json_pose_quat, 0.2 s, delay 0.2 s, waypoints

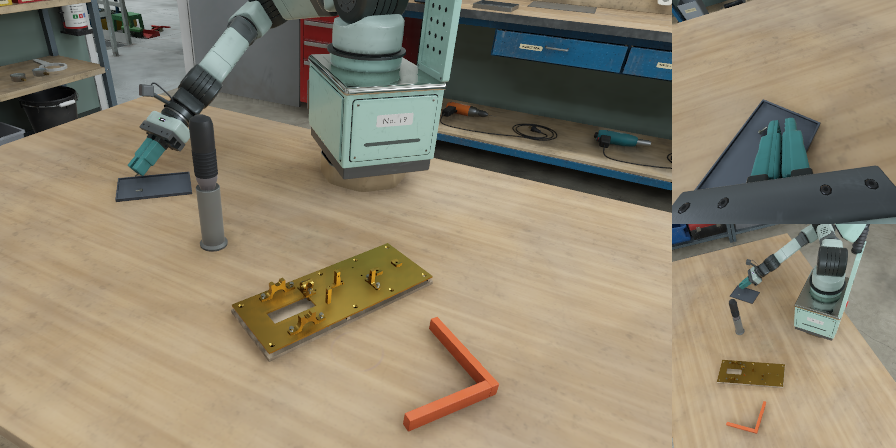R 483 -58 40, 67 47 -58, 58 -81 0, 6. Camera 401 960 506, -28 -80 -53, -95 31 4
{"arm": {"position": [0.483, -0.058, 0.040], "rotation": [0.138, -0.846, -0.271, -0.438], "gripper": 0.006}}

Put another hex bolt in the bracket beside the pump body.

{"arm": {"position": [0.500, -0.006, 0.088], "rotation": [0.171, -0.829, -0.384, -0.369], "gripper": 0.000}}
